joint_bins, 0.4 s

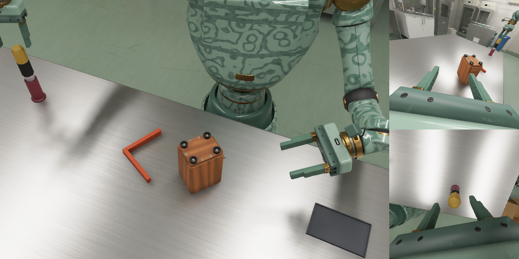R joints 117 114 -87 92 133 -127 14, 260 -671 232, 13 1 -99, 16 -99 1, 70. L joints 34 18 -4 104 114 -95 160, 536 116 203, 26 -93 -27, -96 -27 0, 70. Torso joints 259. Base. Camera 1066 -32 933, -62 -9 -78, -14 99 0

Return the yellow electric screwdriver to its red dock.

116 124 147 125 141 114 138 163 128 128 128 128 128 128 128 162 128 128 128 128
